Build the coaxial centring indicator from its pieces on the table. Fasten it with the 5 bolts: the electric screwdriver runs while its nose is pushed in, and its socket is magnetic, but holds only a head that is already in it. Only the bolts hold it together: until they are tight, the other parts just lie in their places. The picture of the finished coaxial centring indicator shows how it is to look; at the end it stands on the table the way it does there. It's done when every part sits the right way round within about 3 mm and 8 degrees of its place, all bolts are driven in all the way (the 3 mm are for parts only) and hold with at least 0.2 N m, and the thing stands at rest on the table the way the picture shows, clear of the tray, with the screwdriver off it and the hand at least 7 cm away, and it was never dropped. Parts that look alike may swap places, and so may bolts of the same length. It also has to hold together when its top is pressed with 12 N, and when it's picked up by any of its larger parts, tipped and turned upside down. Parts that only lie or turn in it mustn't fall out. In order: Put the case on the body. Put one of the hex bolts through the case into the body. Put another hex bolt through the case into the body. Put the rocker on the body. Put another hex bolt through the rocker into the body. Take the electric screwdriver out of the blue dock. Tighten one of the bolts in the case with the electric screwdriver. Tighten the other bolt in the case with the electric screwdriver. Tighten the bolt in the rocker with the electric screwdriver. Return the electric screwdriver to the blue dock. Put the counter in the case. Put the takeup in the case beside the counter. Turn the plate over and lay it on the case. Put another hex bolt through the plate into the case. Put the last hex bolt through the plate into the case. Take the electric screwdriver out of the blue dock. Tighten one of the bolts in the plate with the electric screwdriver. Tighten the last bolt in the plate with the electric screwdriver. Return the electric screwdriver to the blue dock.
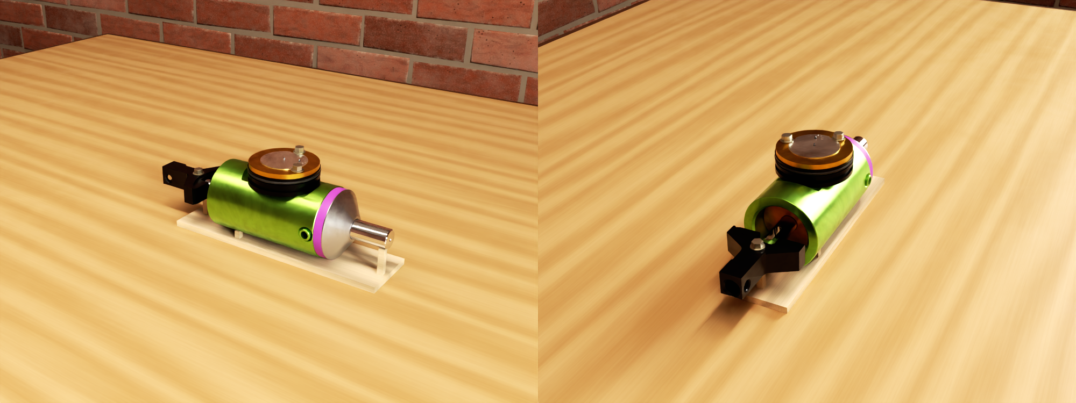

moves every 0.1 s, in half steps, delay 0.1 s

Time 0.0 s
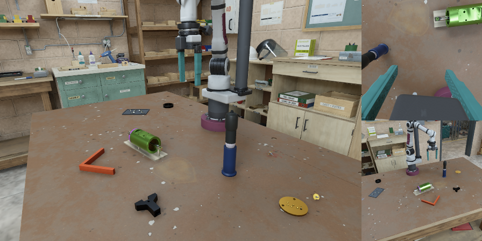C521 R508535432500600500448500585080

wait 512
R496502502500502500500
R485506506500504500500
R469510514500510500500
R449518523500518500500
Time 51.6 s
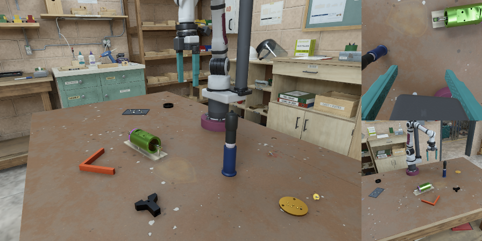C521 R506536433500600500450500586080

R431524533500524500500
R421526542502528501500
R414528552500532503500
R414530562500532503500
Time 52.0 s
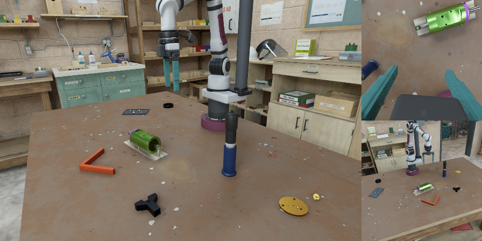C521 R490541441501600500467500594080

R417532567500532503500
R421532572500532503500
R426532579503530502500
R432532581503530502500
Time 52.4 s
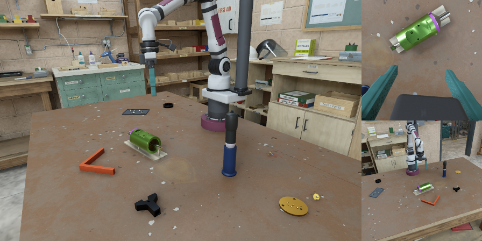C521 R473548455501600499490501599080

R437532583503530502500
R443530590503530502500
R447528593502530504500
R453530595500530503500
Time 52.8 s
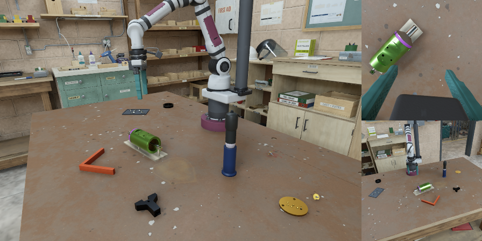C521 R459555474501600500512500599080

R461530599502530501500
R465528600503530502500
R472526600503528502500
R480526604503528502500
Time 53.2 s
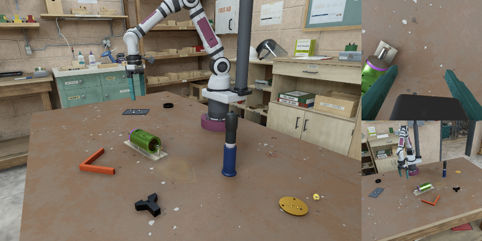C521 R451561494500600499534501594080

R486526606504530501500
R492524608503530500500
R496524609502528501500
R503526606503528502500
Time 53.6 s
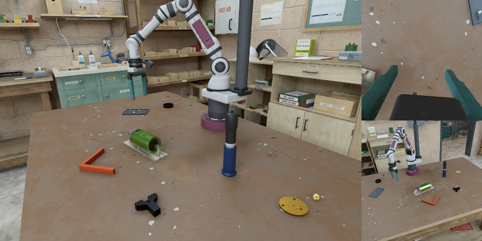C521 R448567517501600499554501584080

R509528606504528501500
R516528606503526500500
R521526606503526500500
R525526604503528500500
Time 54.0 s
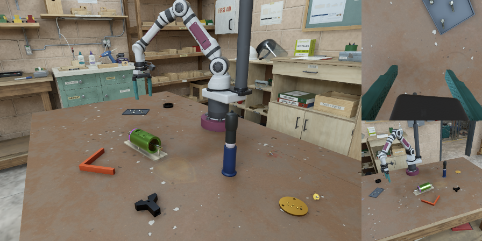C521 R450573540500600499569501572080

R532528601503528500500
R538526598504526501500
R543524597504526501500
R547526595503526500500
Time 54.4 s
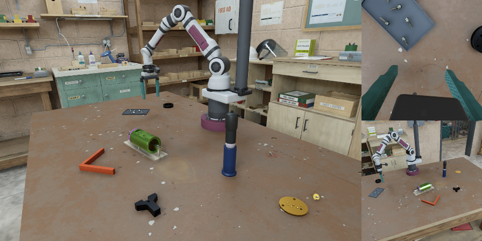C521 R458579562500600499582501557080

R553528592503526500500
R561526588503526500500
R562522579503524500500
R558520568503522500500
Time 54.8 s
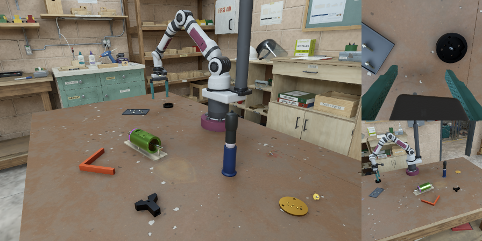C521 R469584581499600499592501540080

R548518555501518498500
R533512539501512498500
R520506523
R508502509503502500500
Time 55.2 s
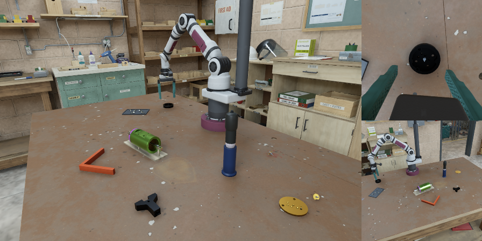C521 R478588591500600499596501529080

hold
hold
hold
hold
hold
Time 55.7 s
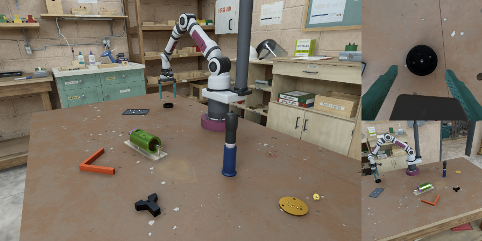C521 R479588592500600500596500529080

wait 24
R500502503
R500506503
R503512502
R500524503
R499536502
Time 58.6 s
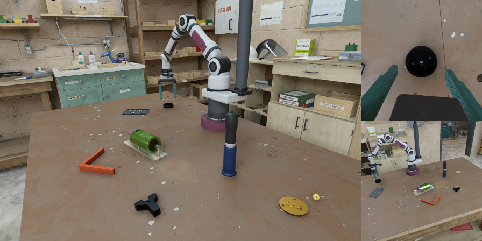C521 R479589593500600500596500529080

R499540502501500498500
R499538502
R499532502
R499524502
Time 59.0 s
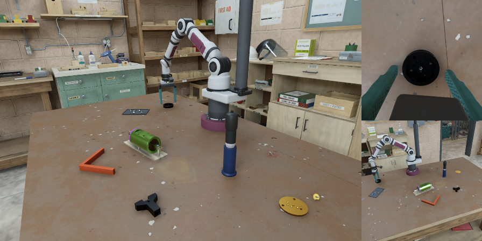C521 R479597593501600500596499529080

R499514502
R500506500
R500504500
hold
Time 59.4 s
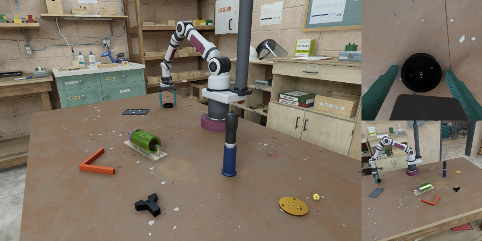C521 R479601593500600501596499529080

R500502500
R500500500500500500460
R500500500500502500460
R500500500500500500460
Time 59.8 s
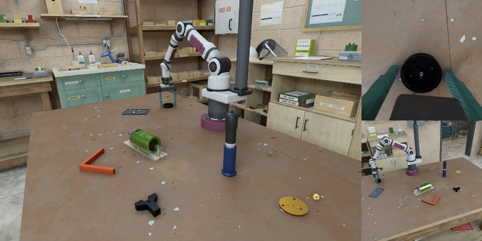C521 R479601593500600501596499528079

R500500500500500500460
R500500500500500500490
R500500500500500500490
R500500500500500500490
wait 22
R500494500
R498486499
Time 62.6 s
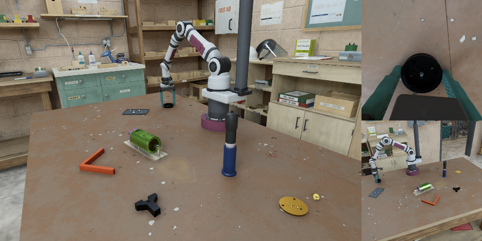C521 R478601593500600501596500528067

R491476488500502500500
R480468474
R467466454498504499500
R455466437497508500500
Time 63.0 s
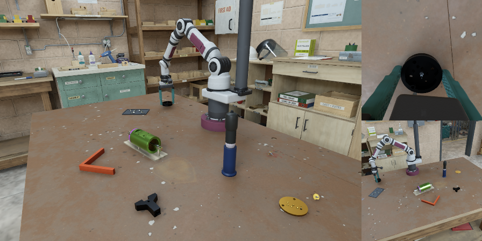C521 R476597590500600501596499527067

R451470423499510502500
R451474413499510502500
R454476406497510500500
R455476401497510500500
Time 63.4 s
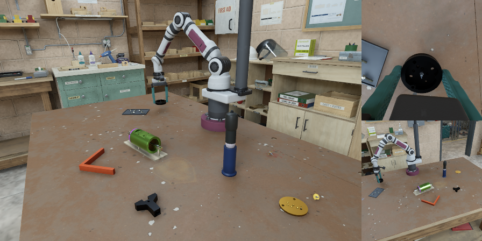C521 R467590575500600502598499521067

R459476400497510500500
R464476400497512500500
R466476400497512500500
R469480397497512500500
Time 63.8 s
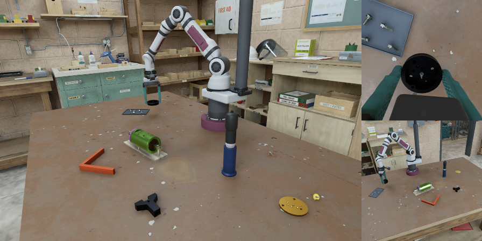C521 R458585553500600502599499513067

R474482393497512500500
R480482393496512502500
R484484394496510502500
R487488393497510500500
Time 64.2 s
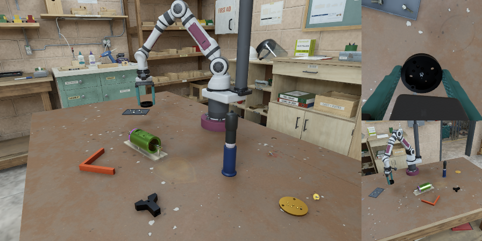C521 R453580531500600501600500504067

R491490391497512500500
R494492391497514500500
R499494390497512500500
R503494388497512500500
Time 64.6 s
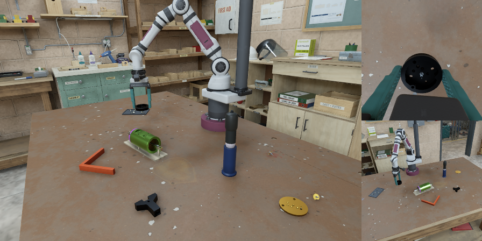C521 R451578508500600502600500495067

R506492388497512500500
R508492389497512500500
R513496393496512499500
R519498395496512499500
